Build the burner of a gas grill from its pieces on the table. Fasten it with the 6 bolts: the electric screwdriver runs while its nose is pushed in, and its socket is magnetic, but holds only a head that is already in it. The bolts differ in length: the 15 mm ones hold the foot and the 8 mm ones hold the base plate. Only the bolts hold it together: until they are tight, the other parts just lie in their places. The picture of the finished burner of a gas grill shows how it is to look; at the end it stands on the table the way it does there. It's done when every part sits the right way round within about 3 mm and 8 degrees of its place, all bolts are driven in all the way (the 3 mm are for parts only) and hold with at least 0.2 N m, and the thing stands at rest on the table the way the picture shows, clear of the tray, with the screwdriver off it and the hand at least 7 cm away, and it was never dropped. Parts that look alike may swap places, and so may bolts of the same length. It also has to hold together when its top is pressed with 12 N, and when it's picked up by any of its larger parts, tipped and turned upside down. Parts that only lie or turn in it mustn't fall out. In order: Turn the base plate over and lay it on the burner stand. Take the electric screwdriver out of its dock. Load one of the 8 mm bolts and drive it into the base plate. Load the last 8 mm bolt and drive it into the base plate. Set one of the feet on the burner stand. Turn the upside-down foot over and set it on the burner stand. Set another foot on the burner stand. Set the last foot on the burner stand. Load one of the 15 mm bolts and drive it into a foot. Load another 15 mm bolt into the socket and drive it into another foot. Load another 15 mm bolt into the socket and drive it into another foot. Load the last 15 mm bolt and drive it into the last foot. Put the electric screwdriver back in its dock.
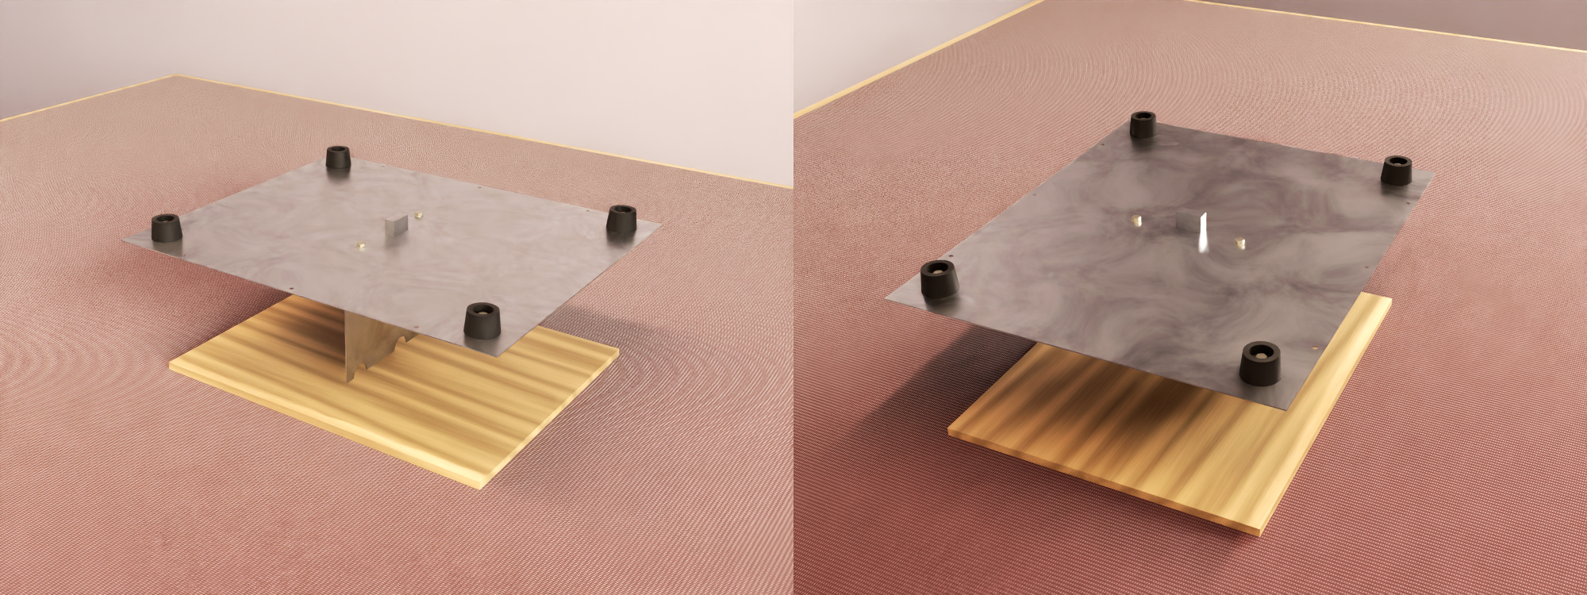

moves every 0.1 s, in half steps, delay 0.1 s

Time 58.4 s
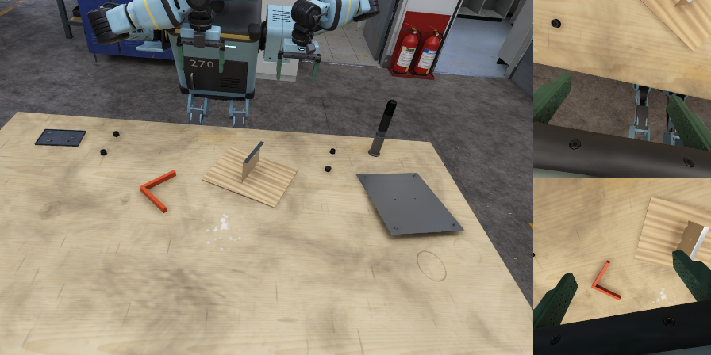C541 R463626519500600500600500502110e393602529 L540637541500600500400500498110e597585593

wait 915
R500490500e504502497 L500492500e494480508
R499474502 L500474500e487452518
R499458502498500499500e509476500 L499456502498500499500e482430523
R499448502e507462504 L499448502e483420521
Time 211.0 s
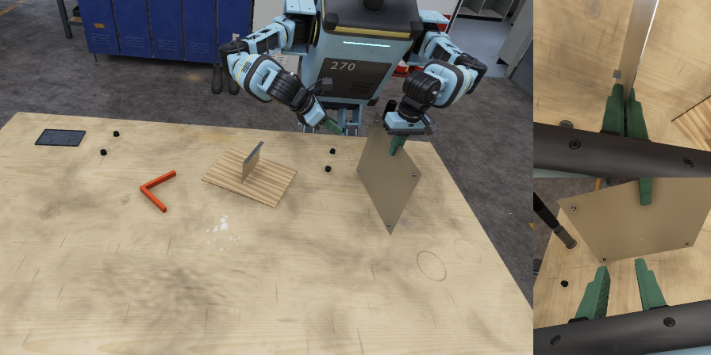C541 R567639471580557516519500402030e489619531 L612653464499600500401499484001e668609516

hold
hold
hold
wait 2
L500496500501500498500
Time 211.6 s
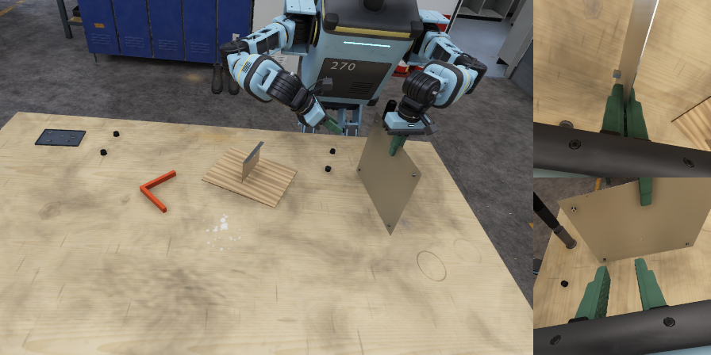C541 R567639471580557516519500402030e489619531 L612653464499600500401499484001e668609516

hold
L499496502
hold
hold
hold
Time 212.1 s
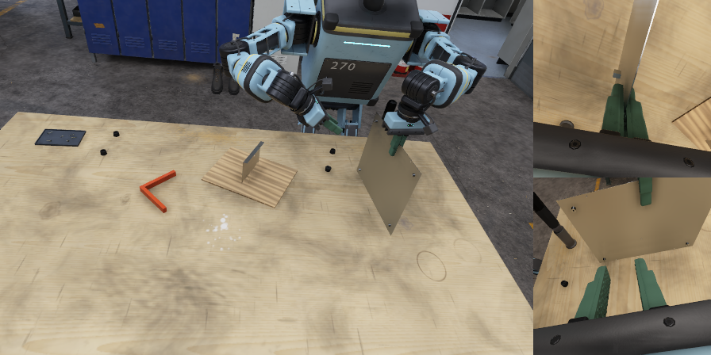C541 R567639471580557516519500402030e489619531 L612653464500600501401500484001e668608516

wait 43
L500498500500502500500
L501498503500506500500
L503498504502510501500
L503496504502514501500
L502496505500520500500
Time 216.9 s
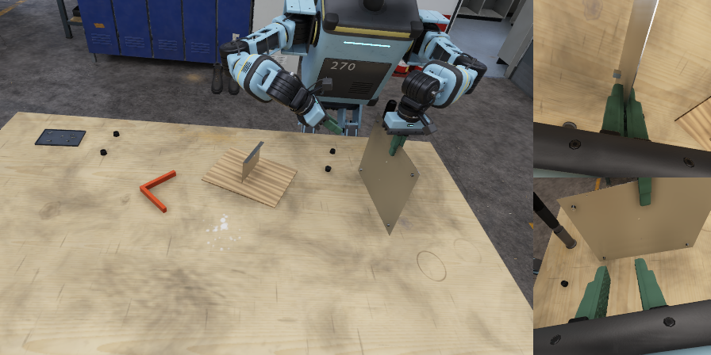C541 R567639471580557515519500402030e489619531 L612653465500600501401500490001e668609516

L503496508500526500500
L505496507500530500500e512494499
L505496507500532500500
L505496507500532500500
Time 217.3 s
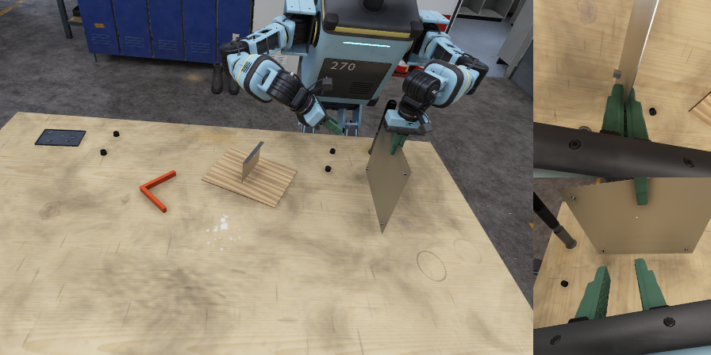C541 R567639471580557515519500402030e489619531 L613653466500600501400500507001e670608516

L503492508500532500500
L503496508502532501500
L505496509502532501500
L505496507500532500500
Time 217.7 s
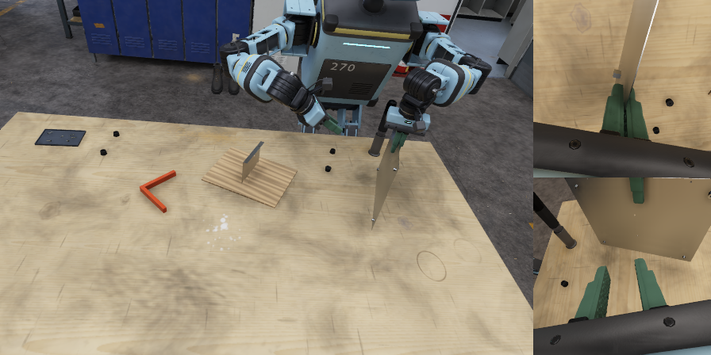C541 R567639471580557515519500402030e489620531 L613652468500600501406499534001e673609516

L505496507500532500500
L505498509500532500500e508494502
L505498509500532500500
L505496509500532500500
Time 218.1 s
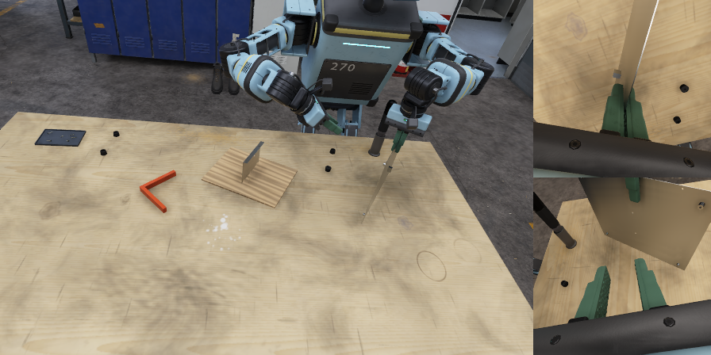C541 R567639471580557516519500402030e489620531 L615652469500600501416499554001e674609517

L505498509503532499500
L504496506503532499500
L503496508500532500500
L505496509500532500500
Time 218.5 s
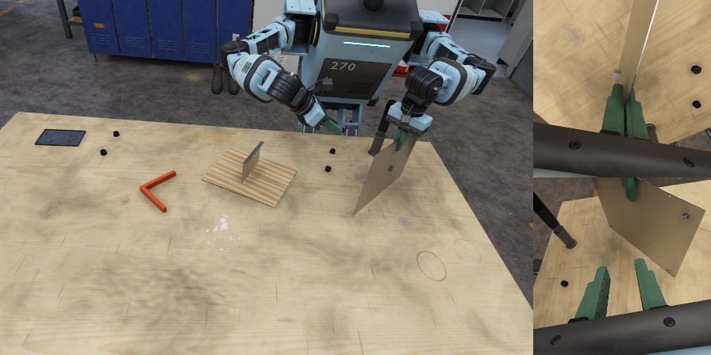C541 R567639471580557516519500402030e489619531 L615652470500600501431499573001e676609517

L505496509500532500500
L505496507500532500500
L504496506500532500500
L505496507498532499500e511492501
